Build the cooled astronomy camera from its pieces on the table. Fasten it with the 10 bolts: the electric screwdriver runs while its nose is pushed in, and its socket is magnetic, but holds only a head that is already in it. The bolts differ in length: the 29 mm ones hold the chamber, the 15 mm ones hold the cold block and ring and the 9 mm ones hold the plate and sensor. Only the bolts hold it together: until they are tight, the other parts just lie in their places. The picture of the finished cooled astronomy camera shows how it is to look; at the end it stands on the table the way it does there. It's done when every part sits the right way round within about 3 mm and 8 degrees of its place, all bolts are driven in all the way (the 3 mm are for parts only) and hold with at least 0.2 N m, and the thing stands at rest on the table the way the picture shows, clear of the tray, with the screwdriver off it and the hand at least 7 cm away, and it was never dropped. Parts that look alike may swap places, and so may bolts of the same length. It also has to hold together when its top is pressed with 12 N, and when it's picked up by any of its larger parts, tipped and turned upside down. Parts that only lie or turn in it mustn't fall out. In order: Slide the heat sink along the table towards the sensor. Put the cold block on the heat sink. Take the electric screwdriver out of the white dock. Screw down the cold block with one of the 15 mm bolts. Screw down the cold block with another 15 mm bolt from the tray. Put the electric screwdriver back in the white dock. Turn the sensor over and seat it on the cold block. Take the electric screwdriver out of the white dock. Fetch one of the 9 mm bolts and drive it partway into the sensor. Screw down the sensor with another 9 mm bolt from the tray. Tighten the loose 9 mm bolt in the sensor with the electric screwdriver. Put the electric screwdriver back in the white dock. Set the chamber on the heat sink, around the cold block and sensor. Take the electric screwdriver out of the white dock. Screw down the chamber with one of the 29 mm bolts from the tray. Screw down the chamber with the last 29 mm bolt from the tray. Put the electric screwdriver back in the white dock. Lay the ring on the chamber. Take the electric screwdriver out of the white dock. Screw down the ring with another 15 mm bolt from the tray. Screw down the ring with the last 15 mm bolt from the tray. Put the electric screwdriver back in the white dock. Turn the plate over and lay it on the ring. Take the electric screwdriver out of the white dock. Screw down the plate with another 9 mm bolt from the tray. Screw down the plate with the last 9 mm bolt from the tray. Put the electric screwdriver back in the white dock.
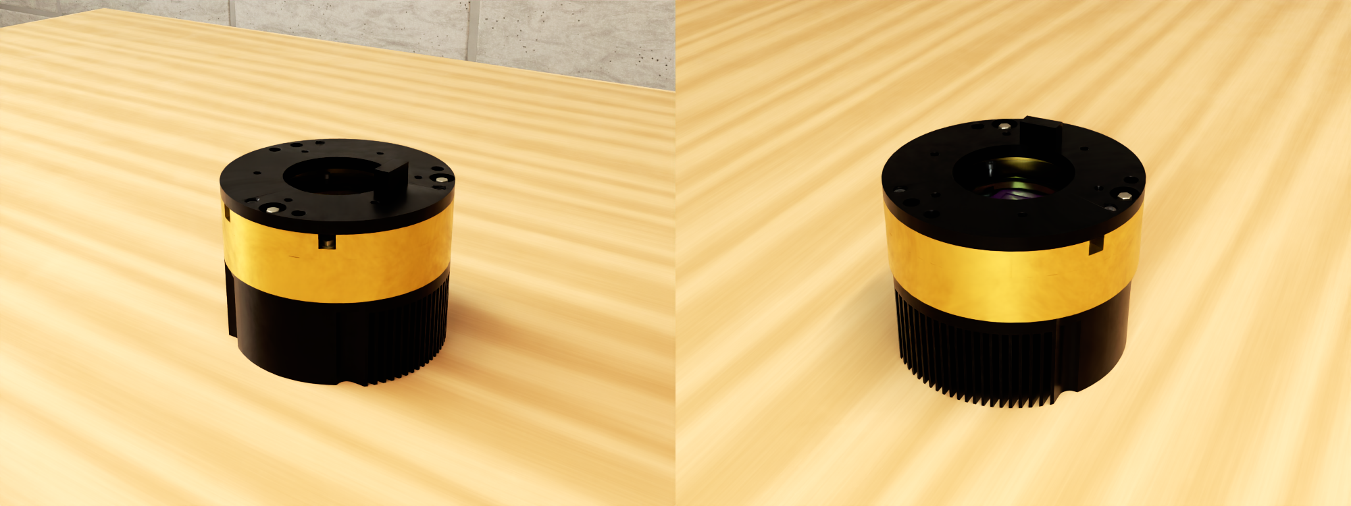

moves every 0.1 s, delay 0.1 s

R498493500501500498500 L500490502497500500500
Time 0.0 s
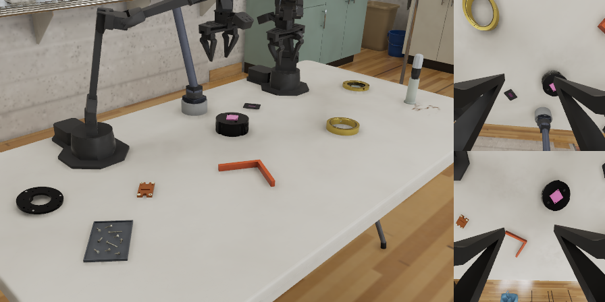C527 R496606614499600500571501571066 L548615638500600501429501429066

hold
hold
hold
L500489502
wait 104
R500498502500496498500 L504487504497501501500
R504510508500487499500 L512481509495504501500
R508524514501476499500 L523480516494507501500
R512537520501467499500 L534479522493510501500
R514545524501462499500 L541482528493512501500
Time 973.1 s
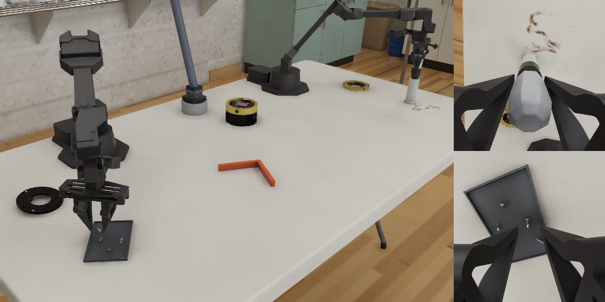C527 R430669479501600501403501525030 L691641718502600498449499414044

hold
hold
hold
hold
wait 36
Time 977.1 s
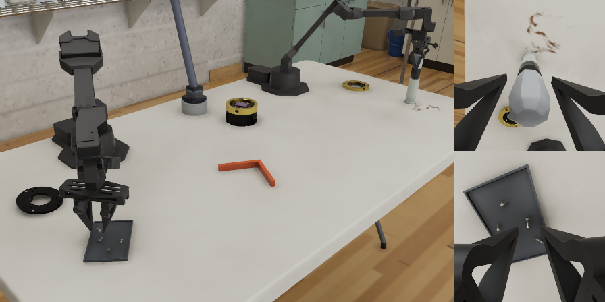C527 R430669479501600501403501525030 L691640718503600498449499414060

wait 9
L498474502
L493469504498500495500
L487462508
L480455513
L473452517499500496500
L468451521
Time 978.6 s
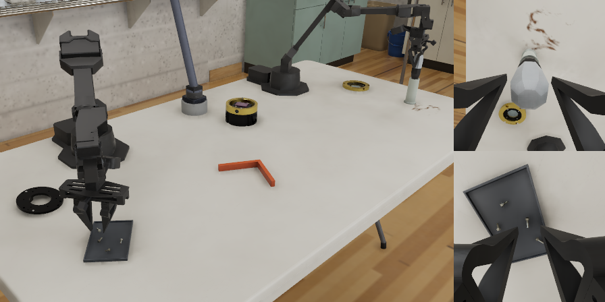C527 R430669479501600501403501525030 L689637720503600497449499414060

L465454525499498496506
L463462529499495496500
L463474533498490495500
L464490538498486495500
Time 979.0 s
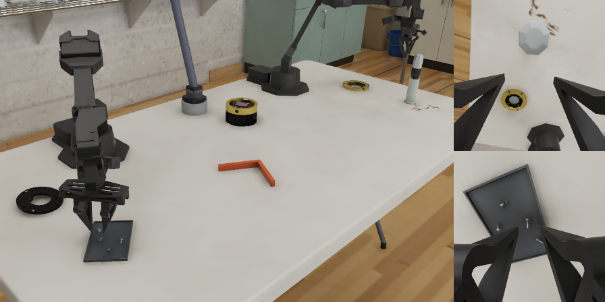C527 R430669479501600501403501525030 L679629726502600498450499413066

L465504540498483495500
L465514542499481496500
L463521541499480496500
L460524541499479496500
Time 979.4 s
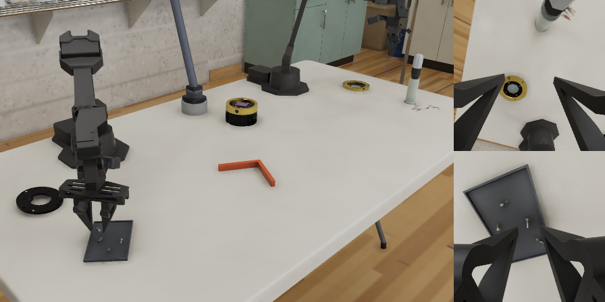C527 R430669479501600501403501525030 L669632738502600497465498406066

L458525540499479496500
L457524535499480496500
L457523530500482496500
L457523525500483497500
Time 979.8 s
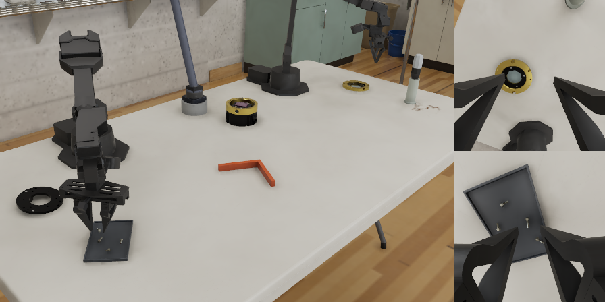C527 R430669479501600501403501525030 L656644750503600498486498401066

L461521521500485497500
L469515516500489497500
L478508510500492496500
L488501505
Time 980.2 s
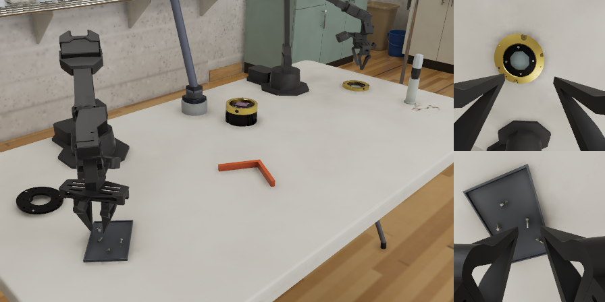C527 R430669479501600501403501525030 L643653757503600498503498400066

hold
hold
hold
hold
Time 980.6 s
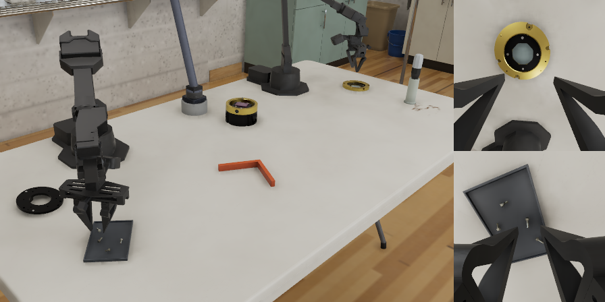C527 R430669479501600501403501525030 L640655758503600498506498400066

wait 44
L502492501
hold
hold
hold
hold
hold
hold
hold
L502492501500500497484
L501496498500507498500
L501502495501517499500
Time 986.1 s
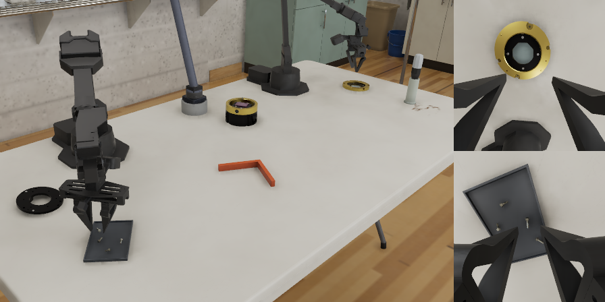C527 R430669479501600501403501525030 L640655758503600498506498400057

L500507491501528499500
L499512488501537499500
L497515488502541500500
L497517489502541500500
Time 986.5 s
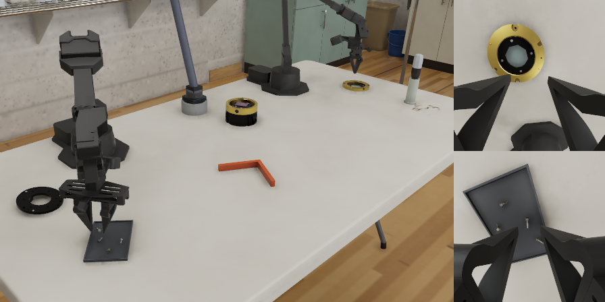C527 R430669479501600501403501525030 L640657756503600498475499403050

L498517491501535500500
L498518493501526500500
L499516495500517499500
L499513496
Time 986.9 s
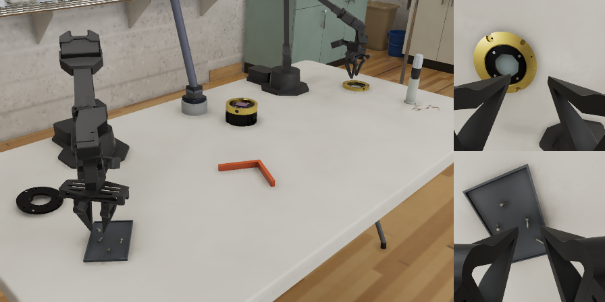C527 R430669479501600501403501525030 L639663753503600499442500419050

L499509497
L499505498500502500500
hold
hold
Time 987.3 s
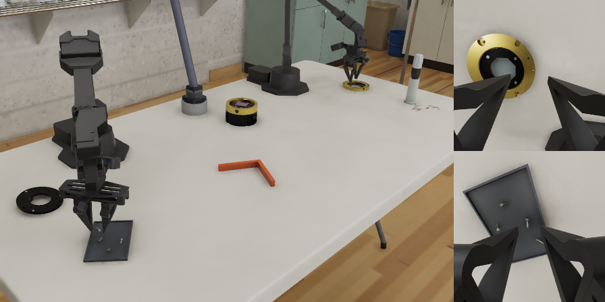C527 R430669479501600501403501525030 L639665753503600498438501422050

hold
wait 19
L500501499500500500478
L500504499
L500509500
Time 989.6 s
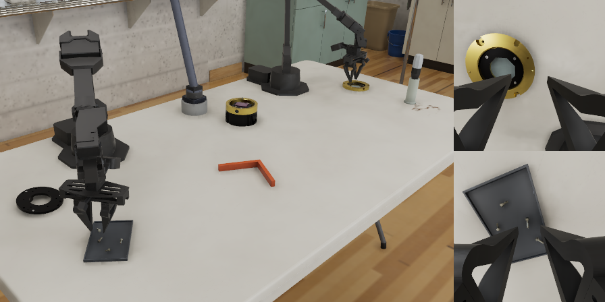C527 R430669479501600501403501525030 L638666753503600498437500422044

L500513500
L500514501
L500513501
L500510500
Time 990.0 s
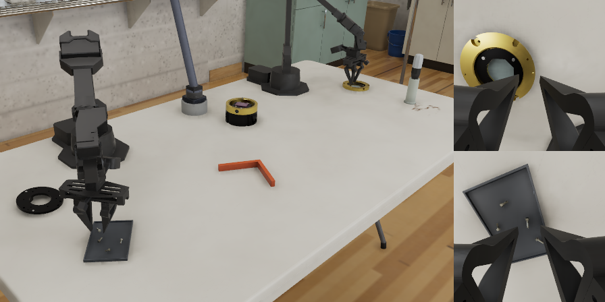C527 R430669479501600501403501525030 L638669753502600499437500422028

hold
hold
hold
hold
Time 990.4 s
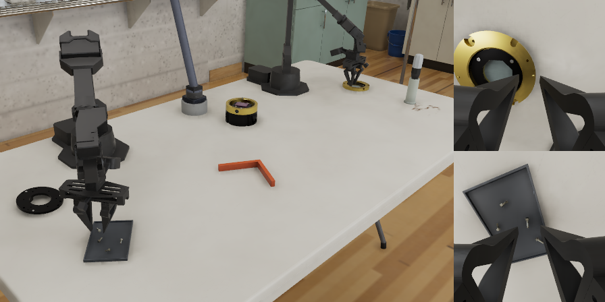C527 R430669479501600501403501525030 L638671753502600499437500422028

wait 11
L500503500
L500506500
L500509501
L500510502
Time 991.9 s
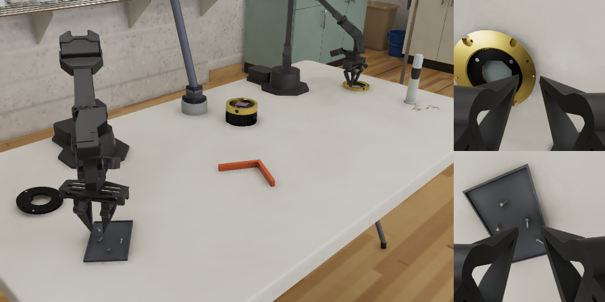C527 R430669479501600501403501525030 L638672753502600499437500422028

hold
hold
L500502501
hold
